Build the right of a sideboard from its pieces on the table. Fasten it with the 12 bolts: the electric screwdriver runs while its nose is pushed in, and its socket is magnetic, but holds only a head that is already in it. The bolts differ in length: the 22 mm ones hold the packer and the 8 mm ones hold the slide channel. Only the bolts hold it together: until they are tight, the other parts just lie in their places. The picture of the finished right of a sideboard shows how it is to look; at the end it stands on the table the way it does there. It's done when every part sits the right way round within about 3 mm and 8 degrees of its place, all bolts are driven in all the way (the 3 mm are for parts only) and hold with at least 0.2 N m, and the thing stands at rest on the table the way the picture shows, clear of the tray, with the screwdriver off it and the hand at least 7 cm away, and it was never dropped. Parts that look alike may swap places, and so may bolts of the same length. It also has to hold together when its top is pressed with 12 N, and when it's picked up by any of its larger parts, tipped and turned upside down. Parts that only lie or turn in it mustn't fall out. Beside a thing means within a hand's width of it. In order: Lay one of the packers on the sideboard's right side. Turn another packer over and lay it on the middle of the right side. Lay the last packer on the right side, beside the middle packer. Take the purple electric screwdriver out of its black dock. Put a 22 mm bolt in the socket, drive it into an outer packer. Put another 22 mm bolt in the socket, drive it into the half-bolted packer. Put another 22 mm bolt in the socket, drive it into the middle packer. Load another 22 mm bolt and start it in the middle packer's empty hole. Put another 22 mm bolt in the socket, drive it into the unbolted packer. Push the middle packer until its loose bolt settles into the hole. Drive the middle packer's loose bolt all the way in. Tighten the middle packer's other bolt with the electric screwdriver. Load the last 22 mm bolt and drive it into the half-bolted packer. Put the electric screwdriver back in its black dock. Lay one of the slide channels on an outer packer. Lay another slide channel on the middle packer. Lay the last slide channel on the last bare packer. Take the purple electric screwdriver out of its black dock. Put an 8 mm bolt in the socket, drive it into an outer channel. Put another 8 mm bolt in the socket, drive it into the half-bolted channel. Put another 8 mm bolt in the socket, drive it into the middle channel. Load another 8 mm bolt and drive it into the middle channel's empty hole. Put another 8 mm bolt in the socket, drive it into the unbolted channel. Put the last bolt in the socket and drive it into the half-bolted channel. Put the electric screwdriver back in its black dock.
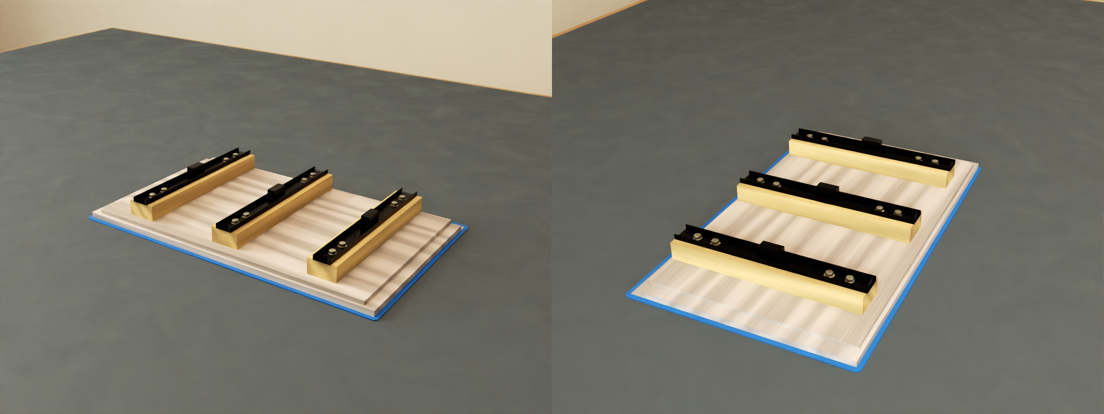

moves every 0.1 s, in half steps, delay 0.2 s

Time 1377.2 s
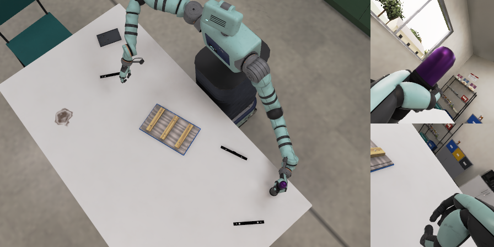C570 R389945484500600500443500418002t515528590i515551592m506537562e416868568 L585933317408490461460513591000t531446586i516472562m505473561e600945429

L502504503
L501506502
L501506502
L502502503
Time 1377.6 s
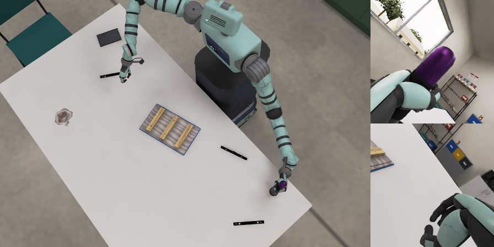C570 R389945484500600500443500418002t515528590i515551592m506537562e416868568 L585935317408490461460513591000t531446586i516472562m505472561e599945429

hold
hold
Lm499490486
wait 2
Lm500490486
hold
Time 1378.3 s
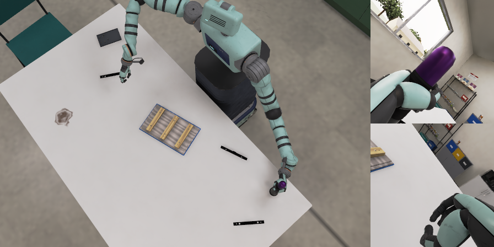C570 R389945484500600500443500418002t515528590i515551592m506537562e416868568 L585935317408490461460513591000t531446586i516472562m505473561e599945428

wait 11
Lm501490486
hold
hold
hold
hold
hold
hold
Lm500490485
hold
hold
hold
Lm499490486
hold
hold
hold
hold
hold
hold
hold
Lm500490485
hold
hold
Lm501490486
Lt497490494
hold
hold
hold
hold
hold
Lm500490486
hold
hold
Lt498490493
hold
Lm499490486
hold
L504498502498500501500t499499499i501494492m500496494
Lt499502502i501497498m500496496
Lt497512511i500499516m500497506
